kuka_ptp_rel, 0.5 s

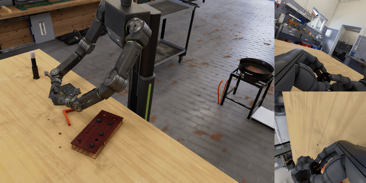R joints 21 14 -35 55 117 -48 44, 517 -2 848, 4 95 32, 49 26 -83, 21, tips 12 20 104, 20 54 106, 5 52 105, -8 35 50, -18 34 46. L joints 47 29 -101 66 61 37 68, 520 12 857, 3 -95 -30, -97 4 -25, 17, tips 12 -22 104, 20 -51 106, 5 -52 106, -8 -35 51, -18 -34 47. Torso joints 816. Base. Camera 783 1307 1787, -45 -68 -57, -86 50 8

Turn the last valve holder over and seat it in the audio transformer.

R: GRIP(23.2)
R: SET_thumb({thumb_x -1.8, thumb_y -6.8, thumb_z 1.1})
R: SET_index({index_x 0.6, index_y 6.0, index_z 1.4})
R: SET_middle({middle_x 0.0, middle_y 1.7, middle_z 0.2})
L: GRIP(2.6)
